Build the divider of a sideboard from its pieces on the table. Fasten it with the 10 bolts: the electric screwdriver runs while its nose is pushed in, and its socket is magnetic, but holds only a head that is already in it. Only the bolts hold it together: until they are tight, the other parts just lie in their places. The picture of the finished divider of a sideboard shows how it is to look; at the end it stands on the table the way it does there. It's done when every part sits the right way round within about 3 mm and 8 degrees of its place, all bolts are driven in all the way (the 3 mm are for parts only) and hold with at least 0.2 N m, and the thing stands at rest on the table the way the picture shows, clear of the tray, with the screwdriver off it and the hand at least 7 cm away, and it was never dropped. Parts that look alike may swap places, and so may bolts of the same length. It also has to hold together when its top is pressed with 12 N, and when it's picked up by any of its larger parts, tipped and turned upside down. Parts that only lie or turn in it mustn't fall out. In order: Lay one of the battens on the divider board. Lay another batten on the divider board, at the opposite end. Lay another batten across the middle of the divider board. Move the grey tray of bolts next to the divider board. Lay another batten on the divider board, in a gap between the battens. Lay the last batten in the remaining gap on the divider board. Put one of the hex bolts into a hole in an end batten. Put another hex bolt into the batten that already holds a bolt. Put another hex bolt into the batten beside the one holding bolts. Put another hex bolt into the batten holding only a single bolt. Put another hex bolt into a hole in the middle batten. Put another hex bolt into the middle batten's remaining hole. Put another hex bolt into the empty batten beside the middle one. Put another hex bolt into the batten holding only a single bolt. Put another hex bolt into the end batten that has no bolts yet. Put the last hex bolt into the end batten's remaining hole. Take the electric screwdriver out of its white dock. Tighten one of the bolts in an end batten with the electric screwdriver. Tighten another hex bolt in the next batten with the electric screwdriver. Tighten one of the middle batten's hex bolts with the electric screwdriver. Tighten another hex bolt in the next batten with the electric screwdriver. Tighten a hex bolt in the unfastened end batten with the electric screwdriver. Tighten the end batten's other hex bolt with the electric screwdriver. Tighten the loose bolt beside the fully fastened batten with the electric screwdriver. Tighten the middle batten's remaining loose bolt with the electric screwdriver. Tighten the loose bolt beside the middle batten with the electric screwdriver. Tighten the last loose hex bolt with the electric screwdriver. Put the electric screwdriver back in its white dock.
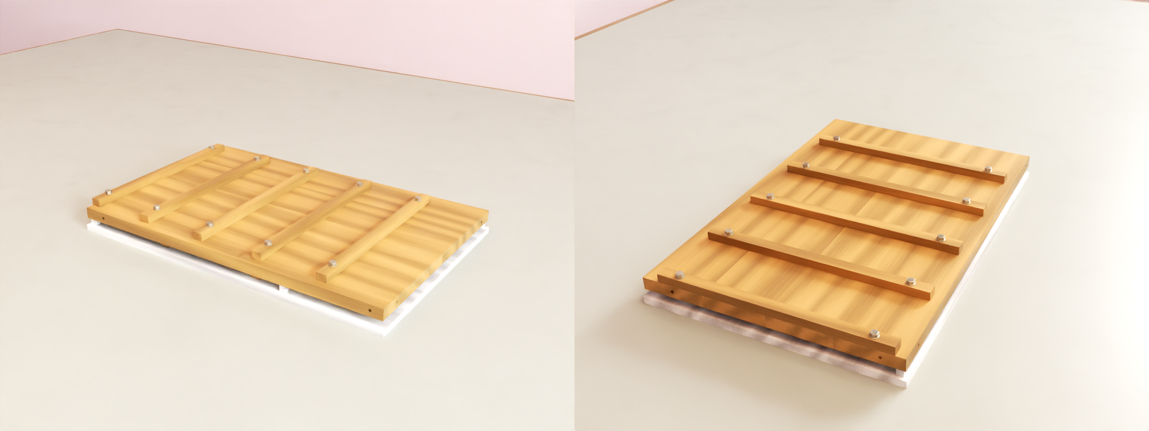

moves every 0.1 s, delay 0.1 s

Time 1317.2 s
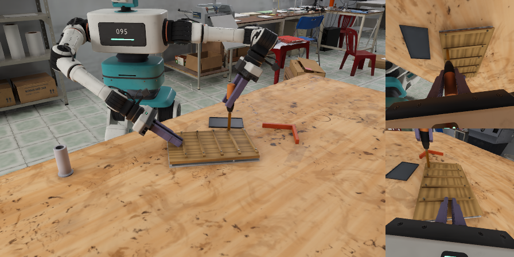C527 R490638492582557493491499400012e378572537 L531610517451587491519501402030e567563597

hold
hold
hold
hold
L501510499
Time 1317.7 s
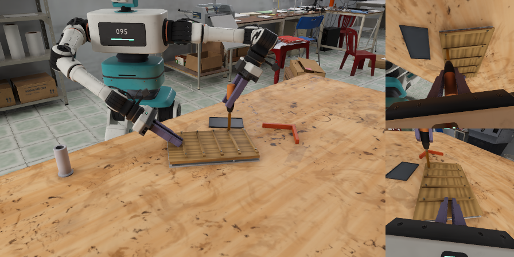C527 R490638492582557493491499400012e378572537 L531611517451587491519501402030e567563597

hold
hold
hold
hold
hold
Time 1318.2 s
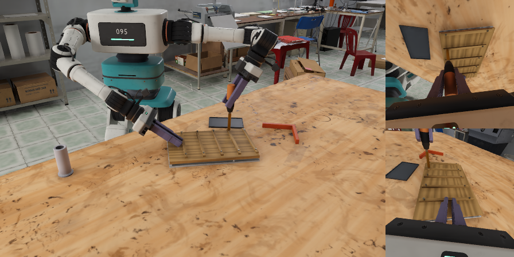C527 R490638492582557493491499400012e378572537 L531611517451587491519501402030e567563597

hold
hold
hold
L501509499
hold
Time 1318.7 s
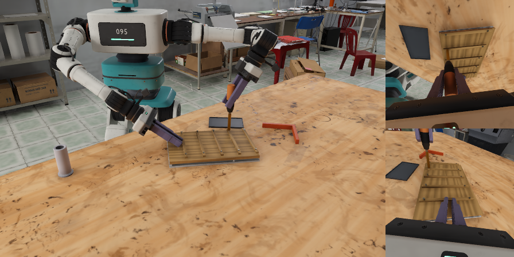C527 R490638492582557493491499400012e378572537 L531611517451587491519501402030e567563597

L501509499
hold
hold
L501509499
hold
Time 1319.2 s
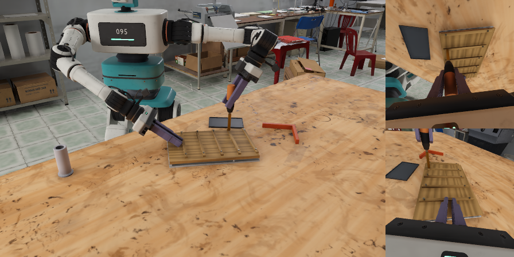C527 R490638492582557493491499400012e378572537 L532611517451587491519501402030e567563597

L501509498
hold
L501510499
hold
hold
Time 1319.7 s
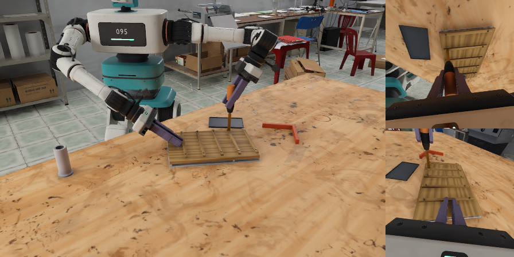C527 R490638492582557493491499400012e378572537 L531611517451587491519501402030e567563597

hold
hold
L501509498
hold
L500509498
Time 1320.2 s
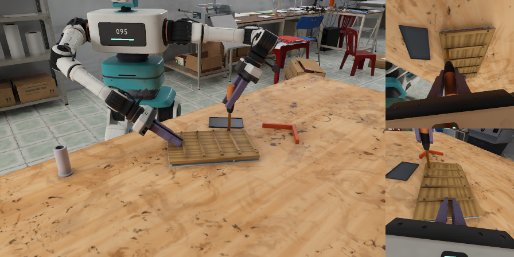C527 R490638492582557493491499400012e378572537 L532611517451587491519501402030e567563597

hold
hold
L501509499
hold
hold
